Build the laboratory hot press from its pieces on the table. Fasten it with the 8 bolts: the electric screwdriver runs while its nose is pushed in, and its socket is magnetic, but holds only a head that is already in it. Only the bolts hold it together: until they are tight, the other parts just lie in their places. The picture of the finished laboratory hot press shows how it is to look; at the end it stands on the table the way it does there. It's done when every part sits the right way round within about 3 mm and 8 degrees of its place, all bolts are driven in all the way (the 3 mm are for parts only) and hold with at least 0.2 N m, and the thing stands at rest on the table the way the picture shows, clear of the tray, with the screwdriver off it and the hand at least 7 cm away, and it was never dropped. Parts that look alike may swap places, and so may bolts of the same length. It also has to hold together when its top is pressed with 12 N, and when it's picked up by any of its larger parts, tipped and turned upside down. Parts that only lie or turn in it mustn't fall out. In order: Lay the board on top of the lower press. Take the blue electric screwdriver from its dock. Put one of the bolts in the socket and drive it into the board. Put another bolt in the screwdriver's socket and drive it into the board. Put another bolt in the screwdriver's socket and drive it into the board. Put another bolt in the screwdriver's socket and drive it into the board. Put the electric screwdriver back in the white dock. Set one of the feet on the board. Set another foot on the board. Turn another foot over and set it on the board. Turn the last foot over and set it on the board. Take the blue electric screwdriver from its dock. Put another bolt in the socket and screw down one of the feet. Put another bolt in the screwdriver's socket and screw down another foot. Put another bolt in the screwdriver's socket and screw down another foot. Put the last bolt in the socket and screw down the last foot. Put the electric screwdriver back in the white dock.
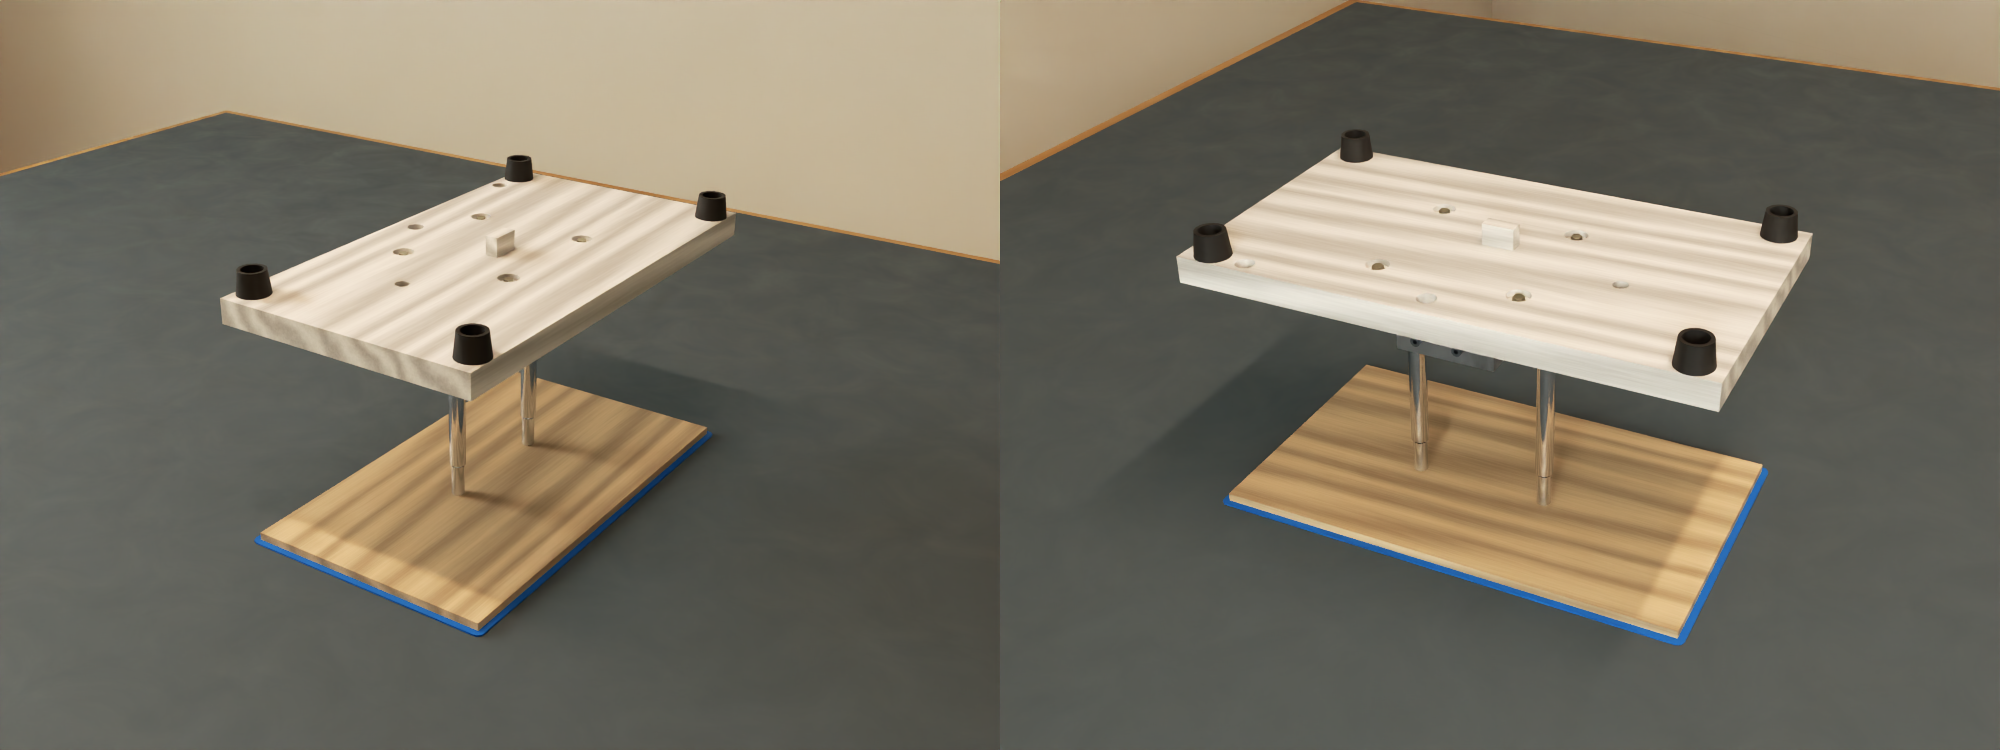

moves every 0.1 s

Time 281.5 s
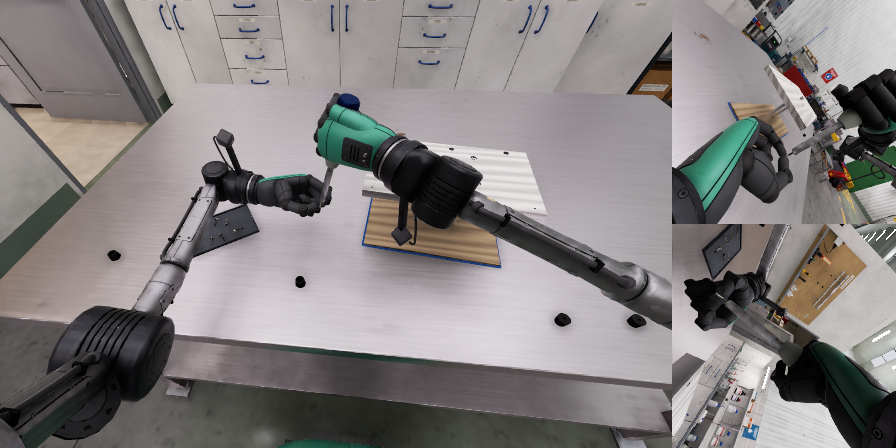C550 R499560354496505600401490496000t535564602i520538567m505537567r491533563l478531560e596571263 L491595338565503424425487435000t517460605i519445607m506455563r490457556l478459551e432590276 E506539

Lt500506501m500501506r500501504l500501503
Li499496501m500500506r500503505l500500505
R500498500499500499500 Lt500502501m500500503r500501506l500500504
R502490501498502498500 Li500499500m500500502r500500504
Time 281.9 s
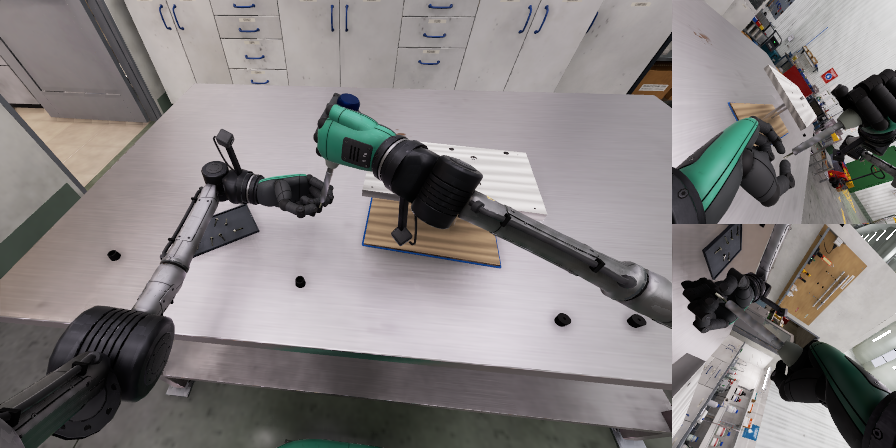C550 R499560354496506600401490496000t535564602i520538567m505537567r491533563l478531560e596571263 L491595338565503424425487435003t517466606i518439608m507456569r490460562l478459556e432590276 E506539

R505480502497505497500 Lt500501500m500500502r500499503l500500502
R506477505494509496500 Lm500500502r500500502
R507479509491512495500e494472521 L499500500m500500502r500501502l501501503
R508479511490514494500 L492500508500501501500m500500502
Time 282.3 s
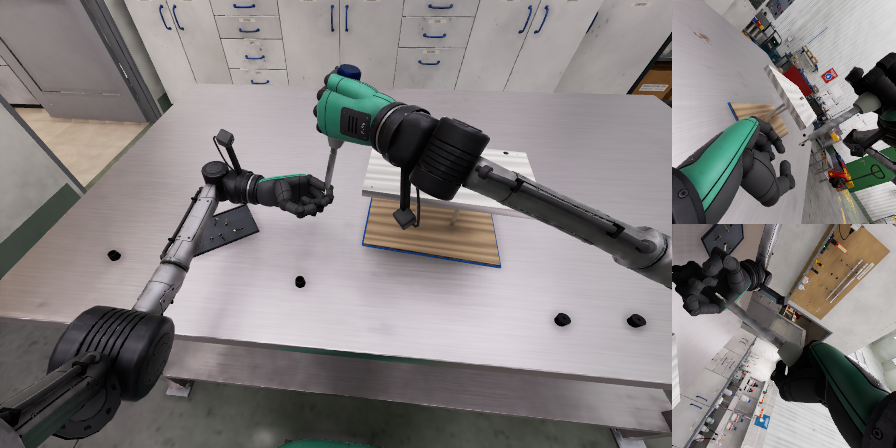C550 R502552356508513599400496508000t535564602i520538567m505537567r491533563l478531560e595562270 L491595338565503424425487435004t517467606i518439608m507456571r490460565l478460558e432590276 E506539

R510479511489515494500 L484500517502501502500m500500502r500500501
R510481511489515495500r499511492 L480500519507503505500
R510483511490515495500 L479501515512504509500m500500502
R510485510490515495500 L478501513514505511500
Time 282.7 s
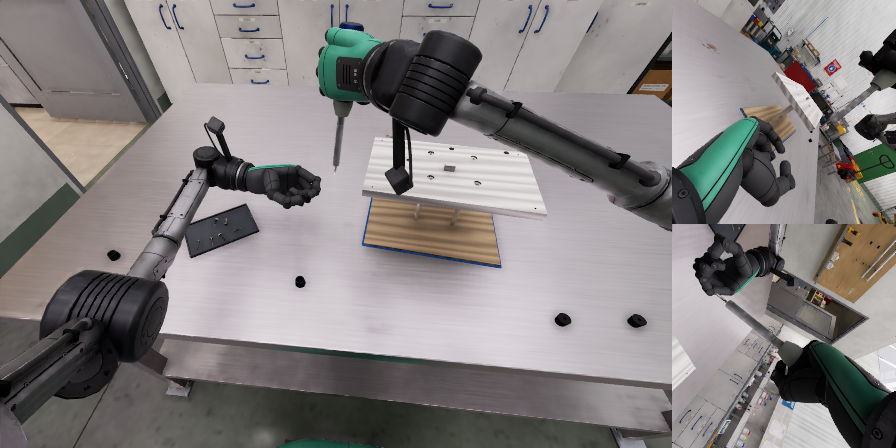C550 R507545361530525592405507530000t535564602i520538567m505537567r491533563l478531560e589552278 L483596345561514422423488437004t517467606i518439608m507456573r490460566l479460560e431581284 E506539

R510487510489515495500 L476503511515506511500
R512489511489515495500 L475504509516506511500
R514490512489515495500 L474506507516506510500
R517491513489514495500r499510491 L475507506516506510500
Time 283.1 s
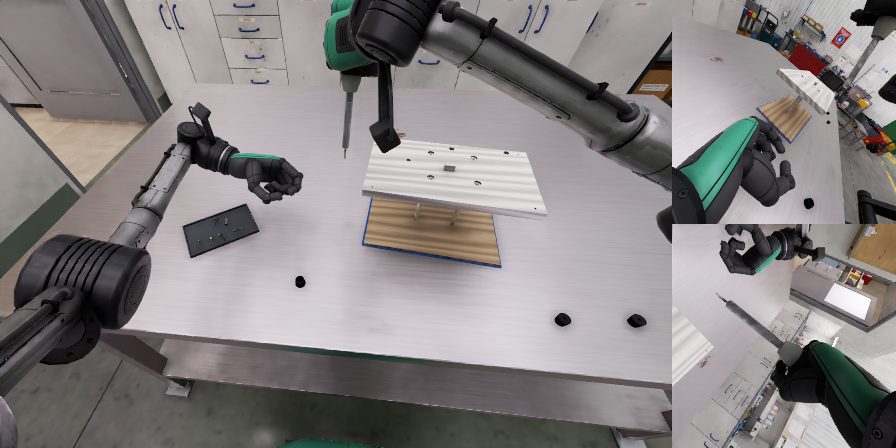C550 R513541366552536578414521547000t535564602i520538567m505537567r491533563l478531560e580544284 L472599349551540424420489441004t517467606i518439608m507456574r490460566l479460560e427572290 E506539

R520492515489514495500 L476506506516505510500
R528494518490511495500i501506490 L477506506516505509500
R534496521492507496500 L476507505516506508500
R536497522496499499500 L476508505516506508500
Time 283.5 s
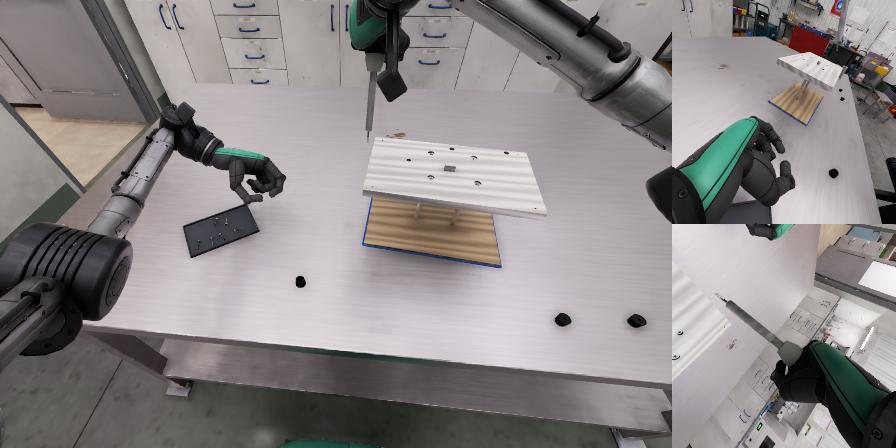C550 R525539373566541563425534556000t535564602i520538567m505536567r491533563l478531560e576538286 L461603352538563432417492445004t517467606i518439608m507456574r490460566l479460560e423569291 E506539

R532497521502490501500 L476507505517506508500
R526496516505485502500 L476507505517506508500
R519496510507483502500 L475507505517505507500
R513496506508483503500e529509484 L474508504517505506500
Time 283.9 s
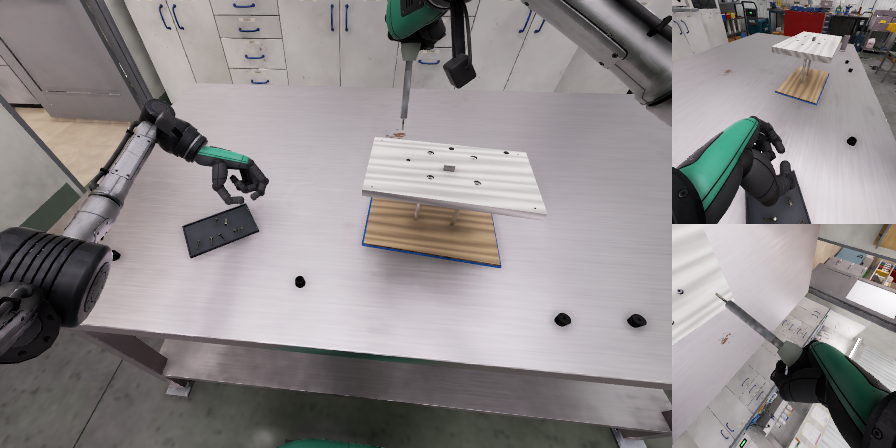C550 R536538381553538576415530544000t535564602i520538567m506536567r491533563l478531560e586541281 L450607355525582448413495451004t517467606i518439608m507456574r490460566l479460560e417569288 E506539

R510497504508483503500 L474509504517506506500
R509497501508483503500 L472510505517506506500
R508499500508484503500 L471511505518505505500
R506501498509484503500i500507491 L477510504516505504500
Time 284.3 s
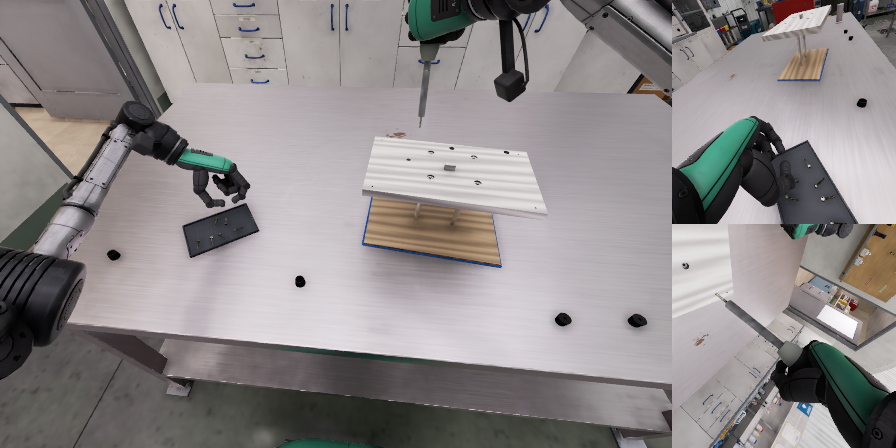C550 R539537382531530590406523525000t535564602i520538567m506536567r491533563l478531560e596545274 L438612358514594469409500458004t517467606i518439608m507456574r490460566l479460560e411572283 E506539

R505502497509483503500 L486508502513504504500
R507506497508483503500 L493507500510503503500
R510508497508484502500 L497507499507502502500
R509510497507486502500 L499505500
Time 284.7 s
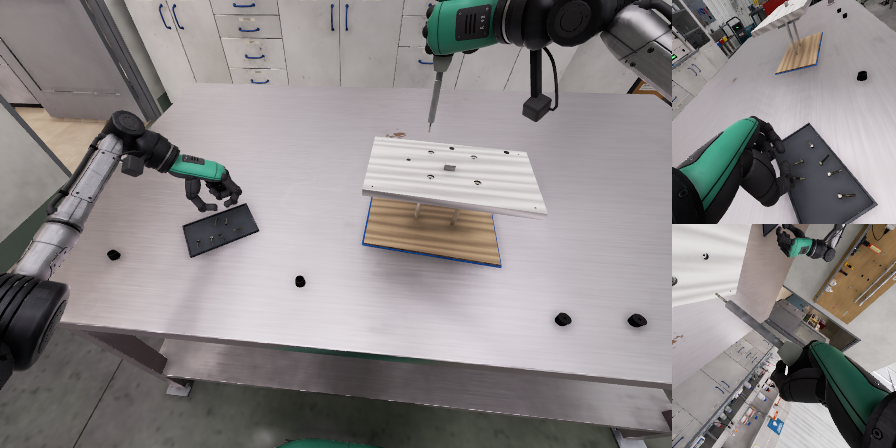C550 R541539381508518598402517505000t535564602i520538567m505537567r491533563l478531560e603549267 L434616360509598483407502462004t517467606i518439608m507456574r490460566l479460560e407574279 E506539

R507511497506488502500
R504514498504492501500
R502514499502495500500
R500513499 L500499499
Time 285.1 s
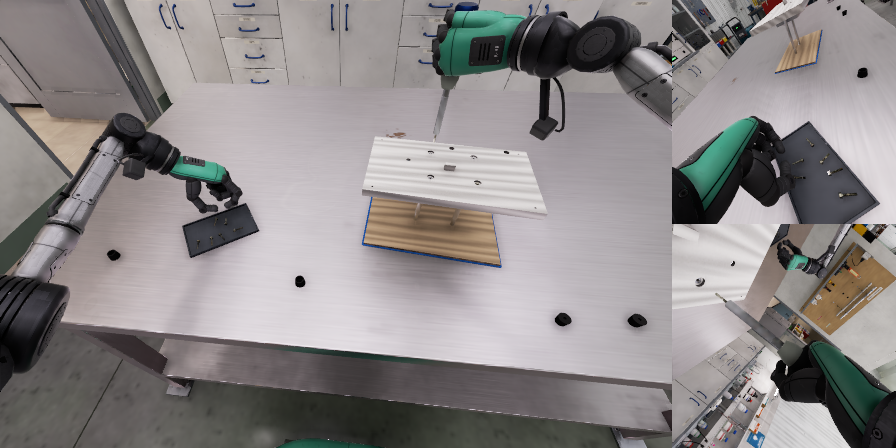C550 R543544381495511599401516493000t535564602i520538567m505537567r491533563l478531560e605554264 L433617360509598484407502462004t517467606i518439608m507456574r490460566l479460560e407575279 E506539

R499511499e501502497
R499506499
hold
hold
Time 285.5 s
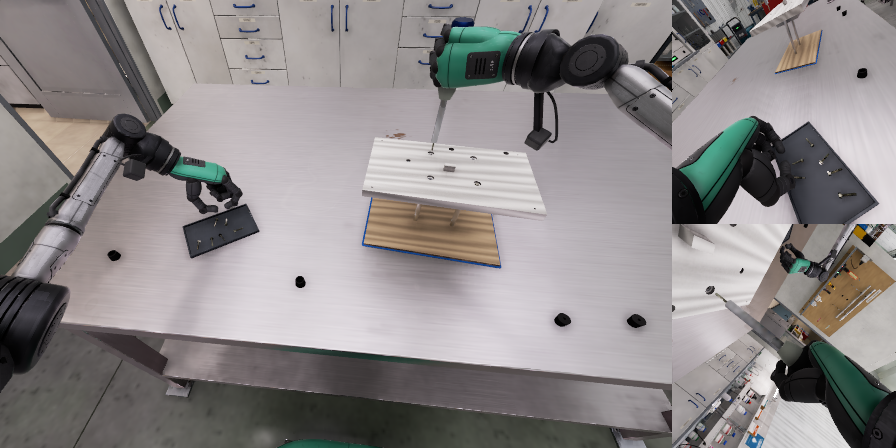C550 R543548381494511599402516493000t535564602i520538567m505537567r491533563l478531560e605555263 L434617360509598484407502462004t517467606i518439608m507456574r490460566l479460560e407575279 E506539

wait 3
Rr498510491l500510488
R500499499500500500500
hold
hold
R500499500
hold
hold
Ri501506490
hold
hold
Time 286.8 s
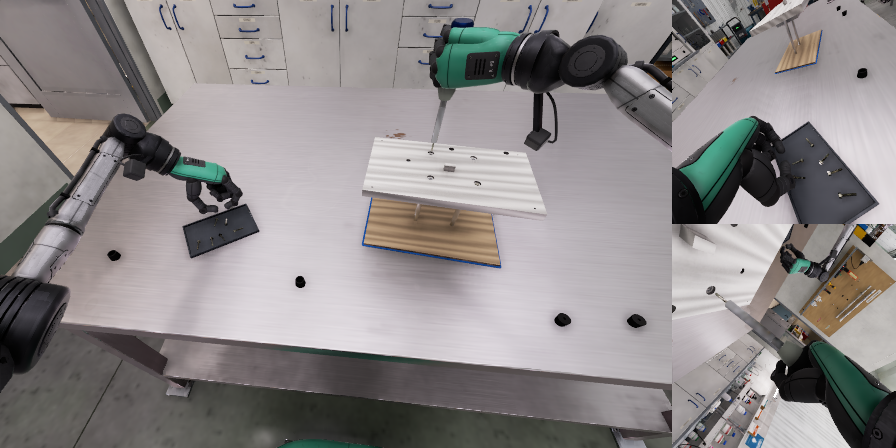C550 R542548381494511599402516493000t535564602i520538567m506537567r491533563l478531560e605555263 L434617360509598484407502462004t517467606i518439608m507456574r490460566l479460560e407575279 E506539

hold
Rr499511491
hold
hold
hold
hold
hold
hold
Ri500507491
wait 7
Rr499511492
hold
hold
hold
R500502500
R500504500
R500505500
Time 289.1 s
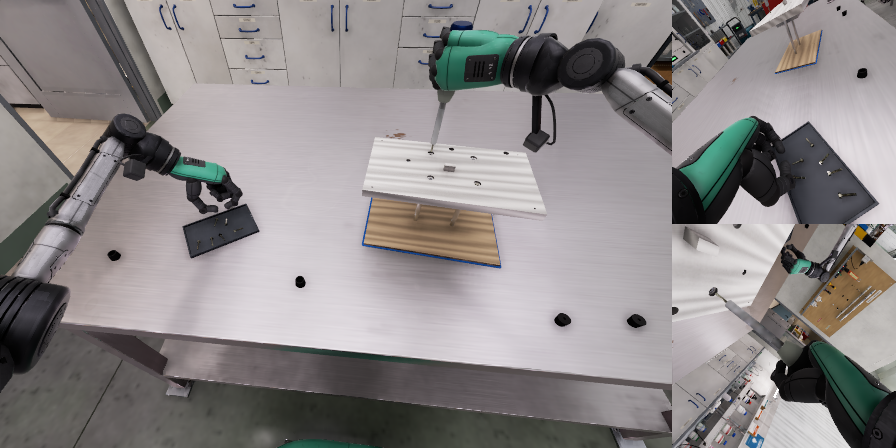C550 R543549381494511599402516493000t535564602i520538567m506537567r491533563l478531560e605556263 L434617360509598484407502462004t517467606i518439608m507456574r490460566l479460560e407575279 E506539

R501503500r498510491
R501501500
R500500500
hold
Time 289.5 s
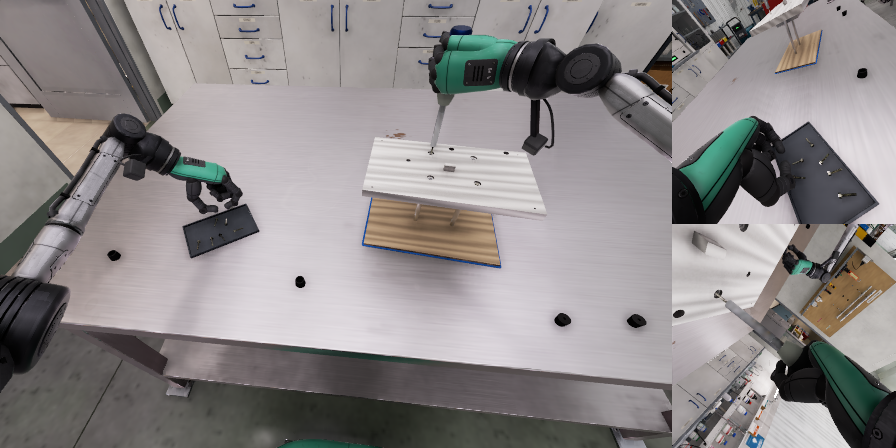C550 R543550381494511599402516493000t535564602i520538567m505537567r490533563l478531560e605556263 L434617360509598484407502462004t517467606i518439608m507456574r490460566l479460560e407575279 E506539

R499500500
R500500500
R500500499
R500500499
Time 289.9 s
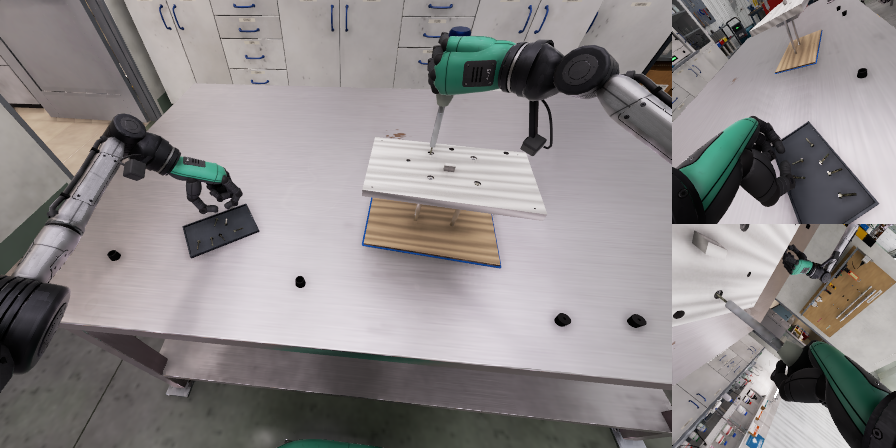C550 R543551381494511599402516493000t535564602i520538567m505537567r490533563l478531560e605556263 L434617360509598484407502462004t517467606i518439608m507456574r490460566l479460560e407575279 E506539

hold
R500501499r499510491l499510489
hold
R500499500
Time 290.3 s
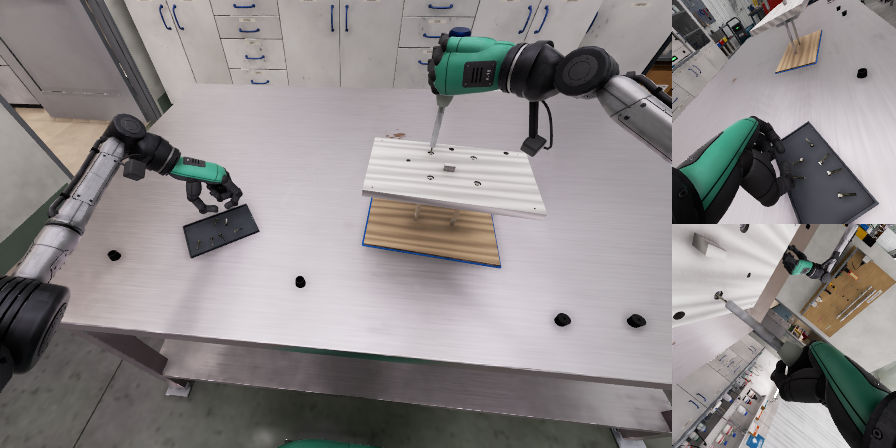C550 R543551381494511599402516493000t535564602i520538567m505537567r491533563l478531560e605556263 L434617360509598484407502462004t517467606i518439608m507456574r490460566l479460560e407575279 E506539

R500499500
Ri501506490
hold
hold
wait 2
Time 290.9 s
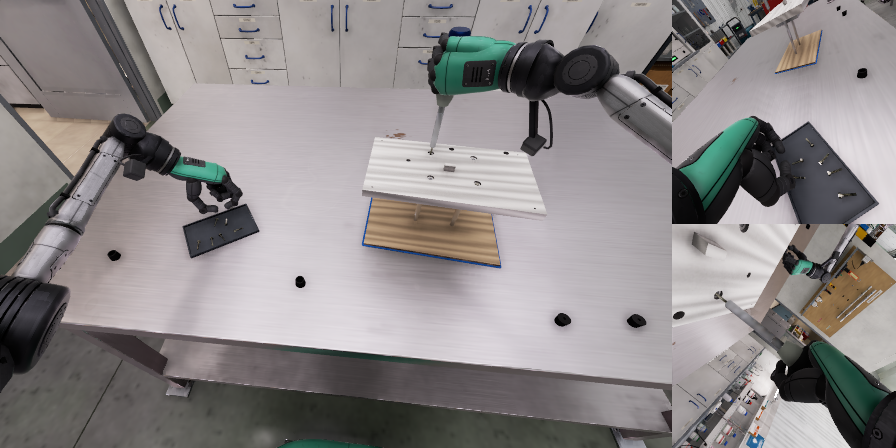C550 R543551381494511599402516493000t535564602i520538567m505537567r491533563l478531560e605556263 L434617360509598484407502462004t517467606i518439608m507456574r490460566l479460560e407575279 E506539

Rm499508494
hold
hold
hold
Rm500508493
Rl500510488
hold
hold
hold
hold
Rm500508493
Ri500507491
hold
Rr499511491
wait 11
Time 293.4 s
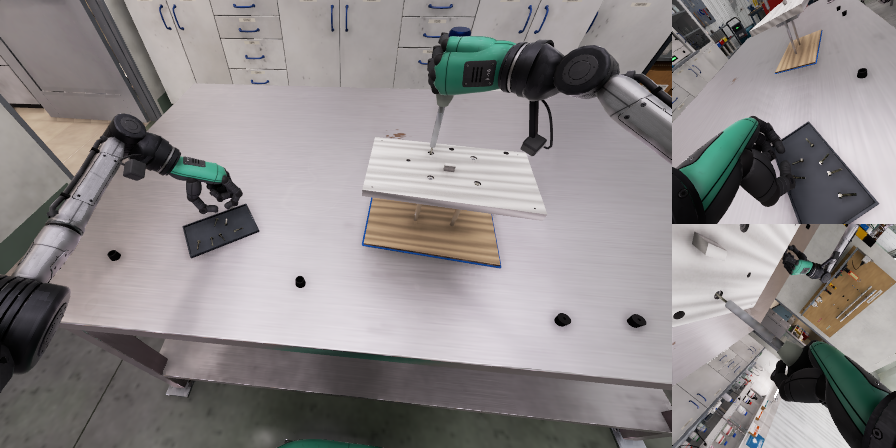C550 R543551381494511599402516493000t535564602i520538567m505537567r491533563l478531560e605556263 L434617360509598484407502462004t517467606i518439608m507456574r490460566l479460560e407575279 E506539

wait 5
Ri501506491
hold
R500498499
R500497499
R500495500m500508493
R500495500
R500498499
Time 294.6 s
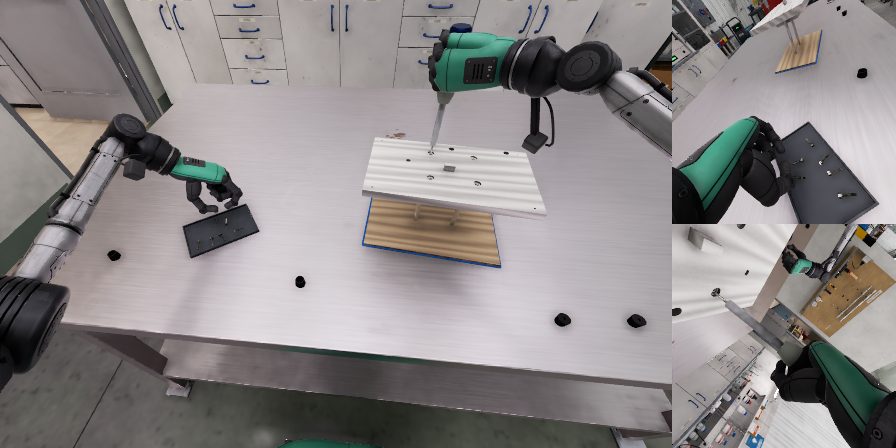C550 R543549381494511599402516493000t535564602i520538567m506537567r491533563l478531560e605556263 L434617360509598484407502462004t517467606i518439608m507456574r490460566l479460560e407575279 E506539

R500501499
R500502499
hold
R499500499
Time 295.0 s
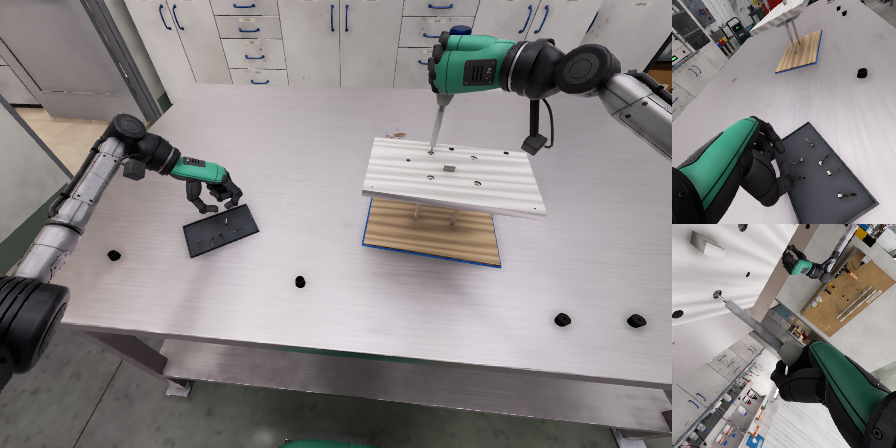C550 R543550381494511599402516493000t535564602i520538567m506537567r491533563l478531560e605556263 L434617360509598484407502462004t517467606i518439608m507456574r490460566l479460560e407575279 E506539

R500500499
R500501500
hold
hold
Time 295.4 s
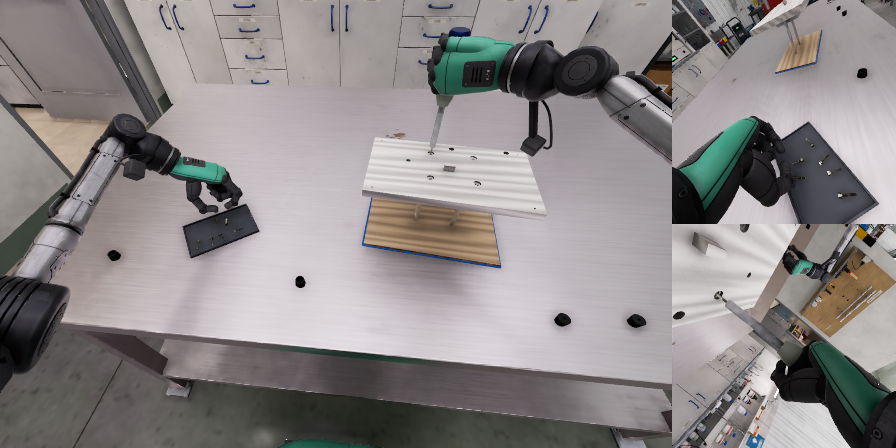C550 R543551381494511599402516493000t535564602i520538567m506537567r491533563l478531560e605556263 L434617360509598484407502462004t517467606i518439608m507456574r490460566l479460560e407575279 E506539

R500500499
hold
hold
R500500500
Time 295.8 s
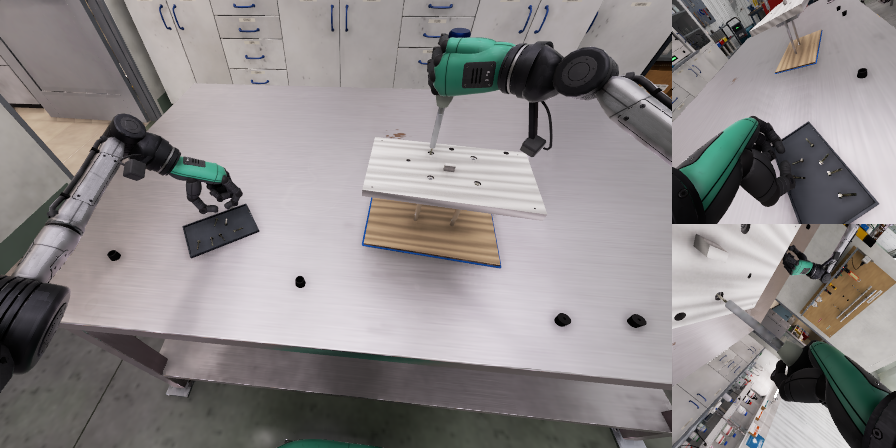C550 R543551381494511599402516493000t535564602i520538567m506537567r491533563l478531560e605557263 L434617360509598484407502462004t517467606i518439608m507456574r490460566l479460560e407575279 E506539

R500502500
R500502500
R500502499
R500501499
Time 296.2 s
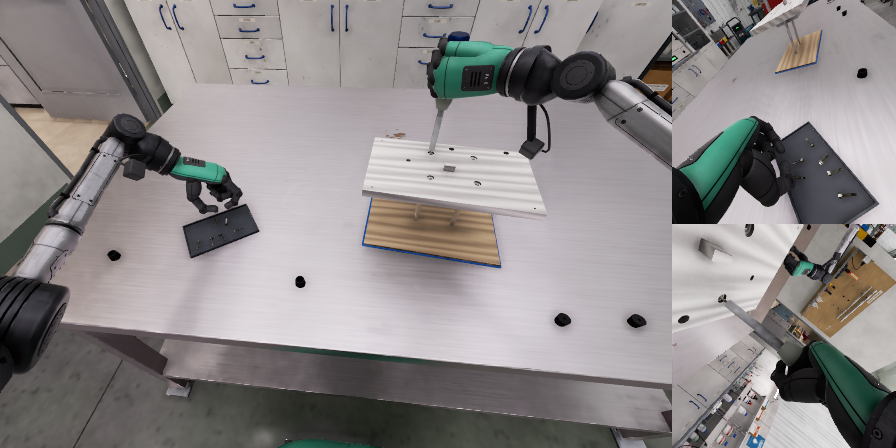C550 R543552381494511599402516493000t535564602i520538567m506537567r491533563l478531560e605557263 L434617360509598484407502462004t517467606i518439608m507456574r490460566l479460560e407575279 E506539

Ri500506490
R500499500r498510492
hold
hold
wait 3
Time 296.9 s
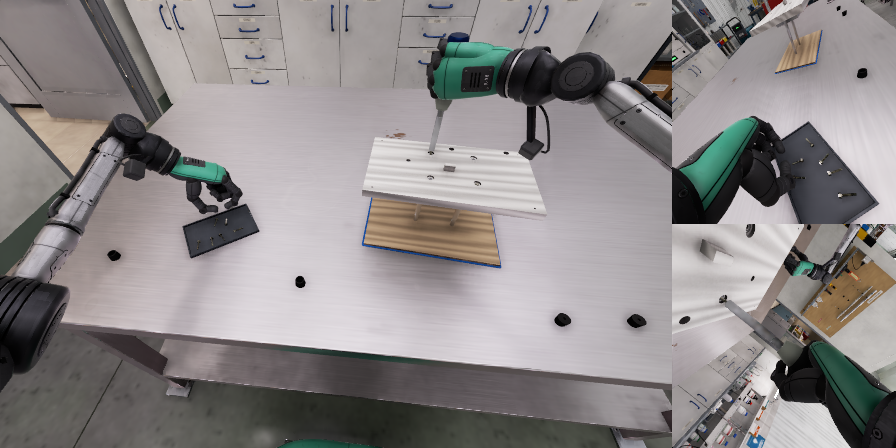C550 R543552381494511599402516493000t535564602i520538567m506537567r490533563l478531560e605557263 L434617360509598484407502462004t517467606i518439608m507456574r490460566l479460560e407575279 E506539

R500500499
R500503499
R500505500
R500506500
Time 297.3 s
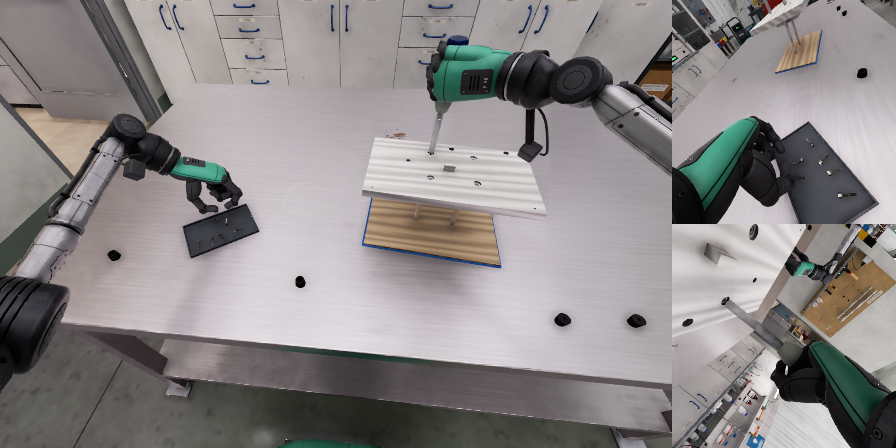C550 R543553381495511599402516493000t535564602i520538567m506537567r490533563l478531560e605558262 L434617360509598484407502462004t517467606i518439608m507456574r490460566l479460560e407575279 E506539

R500507500i500507491
R500507500500500500500r499510491
R500506500501500500500
R500506500
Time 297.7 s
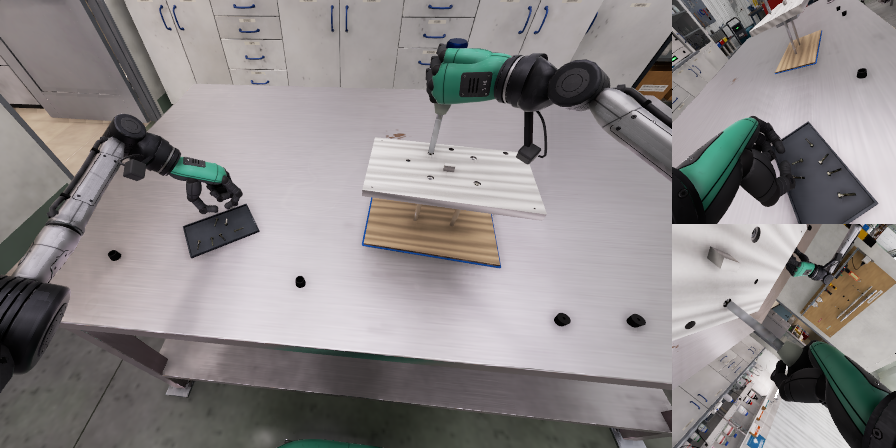C550 R543554381495511599401516493000t535564602i520538567m506537567r490533563l478531560e605558263 L434617360509598484407502462004t517467606i518439608m507456574r490460566l479460560e407575279 E506539

hold
hold
R500506500502500499500
R500507500
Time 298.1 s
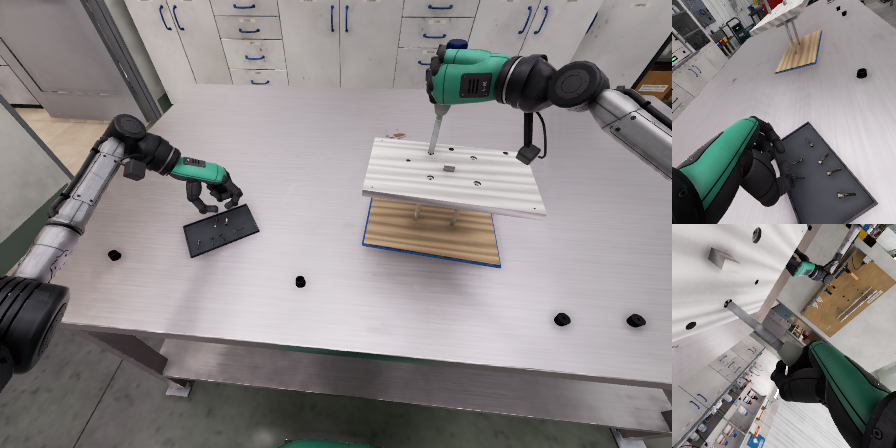C550 R543554381494510599402516493000t535564602i520538567m506537567r491533563l478531560e605558262 L434617360509598484407502462004t517467606i518439608m507456574r490460566l479460560e407575279 E506539

R500507501502500500500i501507491
R500506501502500500500m500508492
R500506501
hold
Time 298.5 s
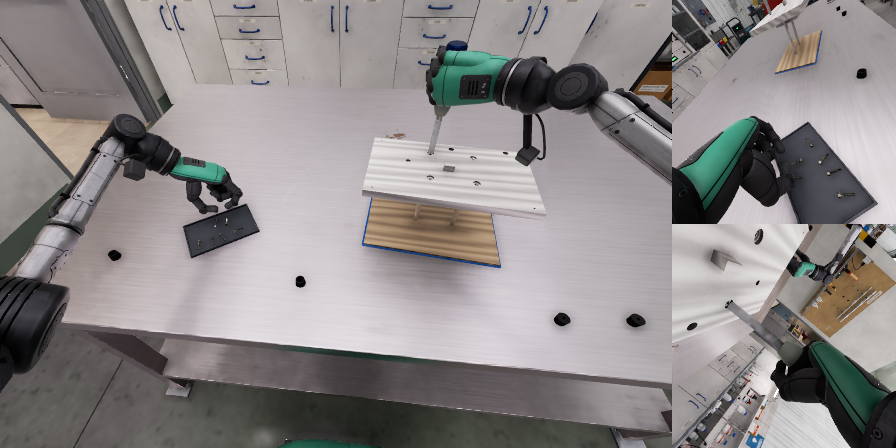C549 R543555381494510599401516493000t535564602i520538567m506536567r491533563l478531560e605559262 L434617360509598484407502462004t517467606i518439608m507456574r490460566l479460560e407575279 E506539

hold
R500506501
hold
Rr499511491
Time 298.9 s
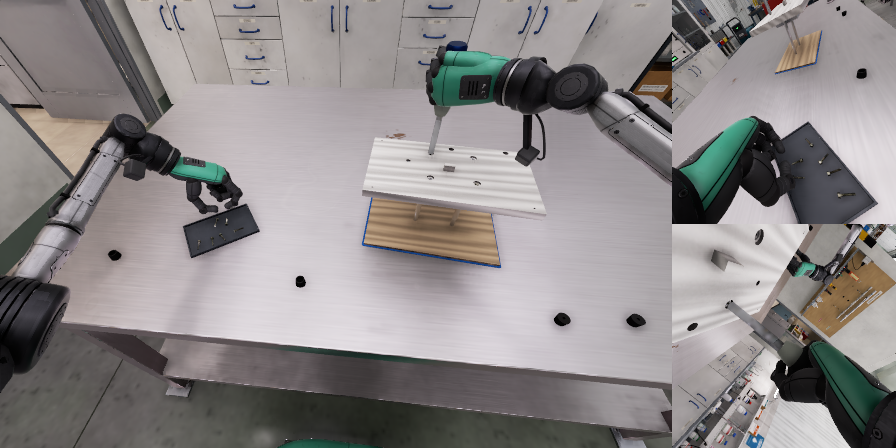C550 R543555381495510599401516493000t535564602i520538567m506536567r491533563l478531560e605559262 L434617360509598484407502462004t517467606i518439608m507456574r490460566l479460560e407575279 E506539

Rm499508493
R500506501e482535498
hold
Rm500508493
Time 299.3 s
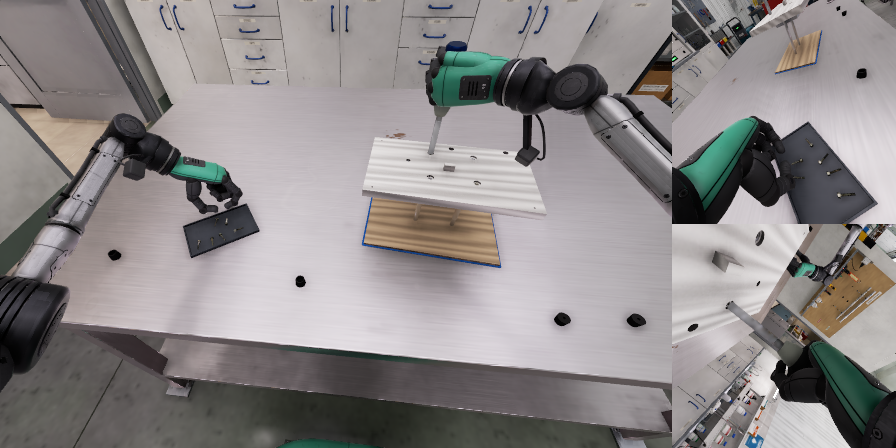C550 R543555381494510599402516493000t535564602i520538567m505536567r491533563l478531560e600567263 L434617360509598484407502462004t517467606i518439608m507456574r490460566l479460560e407575279 E506539

hold
hold
R500506501
hold
